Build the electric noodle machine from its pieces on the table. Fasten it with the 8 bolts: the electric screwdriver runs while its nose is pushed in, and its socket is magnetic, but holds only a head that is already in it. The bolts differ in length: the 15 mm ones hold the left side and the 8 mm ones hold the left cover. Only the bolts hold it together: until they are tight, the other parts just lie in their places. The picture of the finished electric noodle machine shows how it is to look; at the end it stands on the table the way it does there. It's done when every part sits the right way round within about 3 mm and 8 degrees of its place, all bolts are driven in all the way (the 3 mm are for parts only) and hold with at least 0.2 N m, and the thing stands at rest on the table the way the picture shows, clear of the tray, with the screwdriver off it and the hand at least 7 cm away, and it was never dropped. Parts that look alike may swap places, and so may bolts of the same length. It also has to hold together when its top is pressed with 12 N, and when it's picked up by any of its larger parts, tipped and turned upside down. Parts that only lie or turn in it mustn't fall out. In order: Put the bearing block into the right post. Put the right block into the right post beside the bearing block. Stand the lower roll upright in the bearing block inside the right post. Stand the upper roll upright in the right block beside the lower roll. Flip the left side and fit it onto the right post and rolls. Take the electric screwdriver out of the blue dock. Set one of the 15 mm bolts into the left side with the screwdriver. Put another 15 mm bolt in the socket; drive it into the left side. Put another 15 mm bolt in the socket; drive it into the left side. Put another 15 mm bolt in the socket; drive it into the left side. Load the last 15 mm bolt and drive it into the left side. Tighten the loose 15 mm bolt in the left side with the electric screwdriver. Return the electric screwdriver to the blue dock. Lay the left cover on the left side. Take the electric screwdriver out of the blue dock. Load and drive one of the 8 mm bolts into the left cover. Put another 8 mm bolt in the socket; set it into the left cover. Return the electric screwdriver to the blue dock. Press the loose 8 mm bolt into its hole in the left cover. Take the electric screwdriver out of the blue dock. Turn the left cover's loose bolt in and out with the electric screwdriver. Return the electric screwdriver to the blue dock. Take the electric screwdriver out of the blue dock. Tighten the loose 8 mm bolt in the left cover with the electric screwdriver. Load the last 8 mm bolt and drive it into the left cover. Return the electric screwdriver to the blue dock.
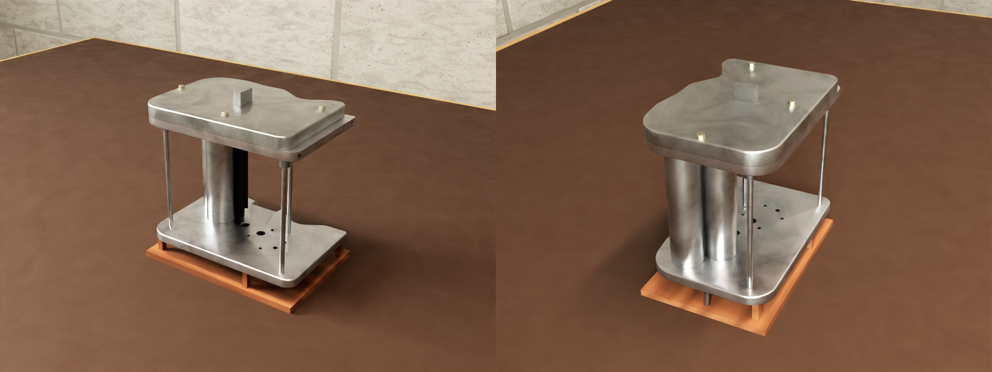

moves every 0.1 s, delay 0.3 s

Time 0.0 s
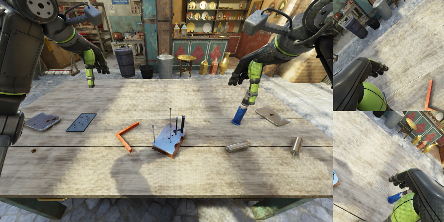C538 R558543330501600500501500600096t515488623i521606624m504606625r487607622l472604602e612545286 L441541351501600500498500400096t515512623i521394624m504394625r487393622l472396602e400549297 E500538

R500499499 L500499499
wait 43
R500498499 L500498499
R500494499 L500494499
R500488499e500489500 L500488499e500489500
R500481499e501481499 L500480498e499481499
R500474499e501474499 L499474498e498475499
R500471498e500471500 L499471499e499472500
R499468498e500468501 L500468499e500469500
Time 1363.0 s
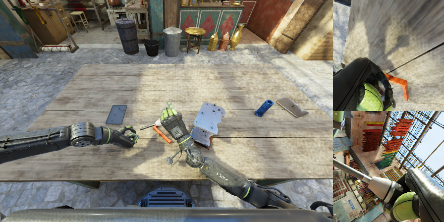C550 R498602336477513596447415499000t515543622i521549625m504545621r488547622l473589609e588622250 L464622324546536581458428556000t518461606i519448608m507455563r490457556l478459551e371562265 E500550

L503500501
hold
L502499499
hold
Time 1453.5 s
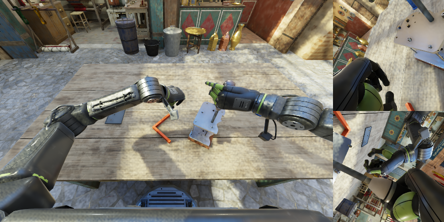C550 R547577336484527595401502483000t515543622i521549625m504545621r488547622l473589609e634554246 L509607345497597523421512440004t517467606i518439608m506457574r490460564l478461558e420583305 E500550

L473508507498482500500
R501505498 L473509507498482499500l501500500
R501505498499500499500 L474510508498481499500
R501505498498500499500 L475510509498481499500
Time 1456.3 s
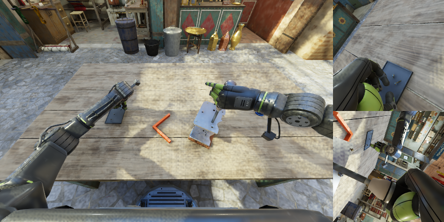C550 R550573334485533593402503483000t515543622i521549625m504544621r488547622l472589609e638550245 L436633367499600500586500449004t517467606i518439608m506456574r490460566l479461559e414592292 E500550

R501502498502500501500
R501500499503500501500 L500498499
R500499499503500500500t508522490
R500500499502500500500
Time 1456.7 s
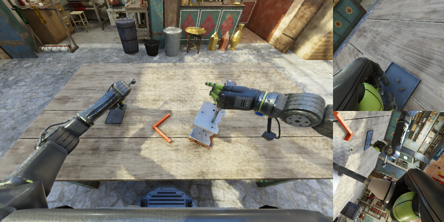C550 R551573334484532593402503483000t515543622i521549625m504544621r488547622l472589609e638550245 L432634368500600500591500458004t517467606i518439608m506456574r490460566l479461559e414591293 E500550

R500501499i497472484
hold
hold
hold
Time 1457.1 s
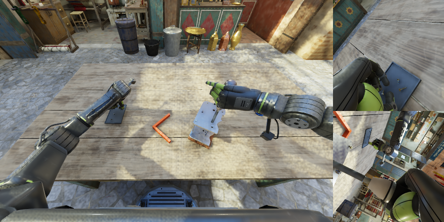C550 R550572334484528595402503483000t515543622i521549625m504545621r488547622l472589609e638550244 L431634368500600501591500458004t517467606i518439608m506456574r490460566l479461559e414591293 E500550

hold
hold
hold
hold
hold
hold
hold
hold
hold
hold
hold
Rt507522491
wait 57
R500500499
R500499499
R500494499501501500500
R500488498
R496480500500501500500
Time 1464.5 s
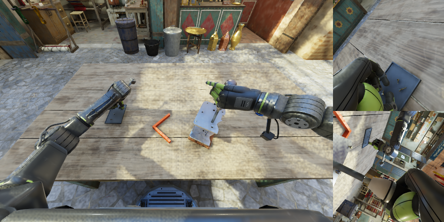C550 R550572334484529594402503483000t515543622i521549625m504544621r488547622l472589609e638550244 L431634368500600501591500458004t517467606i518439608m506456574r490460566l479461559e414591293 E500550

R491476504
R483474510497503499500e494485529
R476473515496506499500
R469474519495508499500
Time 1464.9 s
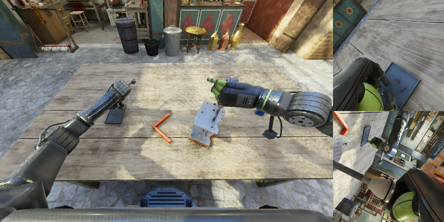C550 R550567334485528595401502484000t515543622i521549625m504544621r488547622l473589609e638549244 L431634368500600501591500458004t517467606i518439608m506456574r490460566l479461559e414591292 E500550

R463479521494509499500
R461482523494509499500e468475558
R460485523494509499500
R464492521494508499500
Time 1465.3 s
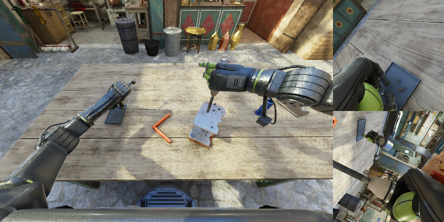C550 R538562342492533594400503491000t515543622i521549625m504544621r488547622l473589609e630547262 L428639369500600500591500458004t517467606i518439608m506456574r490460566l479461559e410596293 E500550

R469501519494508499500
R473515517495507499500
R475527515496506499500
R476535514496505499500
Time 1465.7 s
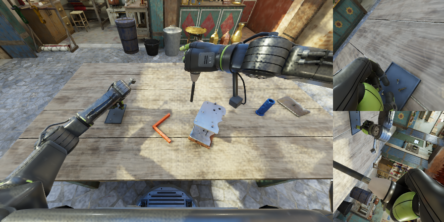C550 R526552351505541591400504503000t515543622i521549625m504544621r488547622l473589609e619532283 L431633368500600501591500458004t517467606i518439608m506456574r490460566l479461559e414591292 E500550

R477538514496505499500e471515526
R478539514496505500500
R479539514496505500500
R479540513496505499500
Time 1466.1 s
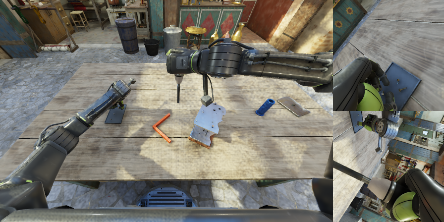C550 R515562358514547587401507513000t515543622i521549625m504544621r488547622l473589609e606534297 L432634368500600501591500458004t517467606i518439608m506456574r490460566l479461559e414591292 E500550

R477538513496505499500e467520517
R477539513496505499500
R479539514496505500500
R484537512497504500500
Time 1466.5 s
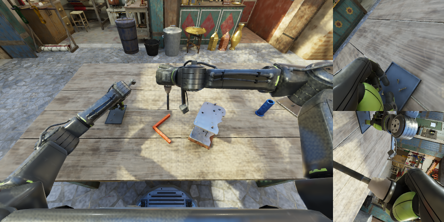C550 R501582366522552583402508521000t515543622i521549625m504544621r488547622l473589609e588545307 L427636369500600500590500457004t517467606i518439608m506456574r490460566l479461559e409593294 E500550

R488531509498503500500e480517505
R493526505498501500500t506522490
R498519502
R501511500499500500500
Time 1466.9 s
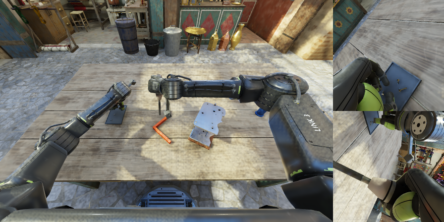C550 R492599372528556578404510527000t515543622i521549625m504544621r488547622l473589609e575555312 L427636369500600500590500457004t517467606i518439608m506456574r490460566l479461559e409593293 E500550

R502508499
R501507497t507521491
R500512494
R500513493
